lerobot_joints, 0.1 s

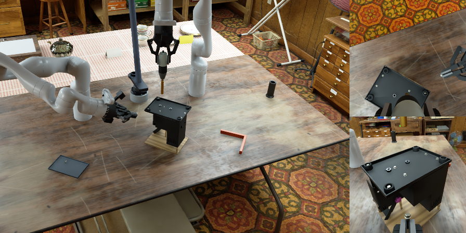R joints -62 69 -80 113 7 46 82, 418 -187 215, -7 88 -47, 100 5 -5, 2. L joints 47 17 -9 62 13 87 146, 407 -43 457, 28 -10 -95, -34 -94 0, 36. Camera 1738 -632 1211, -73 36 -58, 41 91 5
{"right_j1.pos": -62.1, "right_j2.pos": 68.7, "right_j3.pos": -80.4, "right_j4.pos": 113.0, "right_j5.pos": 7.2, "right_j6.pos": 45.7, "right_j7.pos": 82.3, "right_grip.pos": 2, "left_j1.pos": 47.1, "left_j2.pos": 17.0, "left_j3.pos": -8.5, "left_j4.pos": 61.8, "left_j5.pos": 12.5, "left_j6.pos": 86.9, "left_j7.pos": 145.7, "left_grip.pos": 42}

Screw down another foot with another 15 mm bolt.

{"right_j1.pos": -60.5, "right_j2.pos": 73.0, "right_j3.pos": -80.6, "right_j4.pos": 115.8, "right_j5.pos": 1.1, "right_j6.pos": 40.6, "right_j7.pos": 78.3, "right_grip.pos": 0, "left_j1.pos": 47.2, "left_j2.pos": 17.0, "left_j3.pos": -8.5, "left_j4.pos": 61.6, "left_j5.pos": 12.6, "left_j6.pos": 87.1, "left_j7.pos": 145.7, "left_grip.pos": 0}
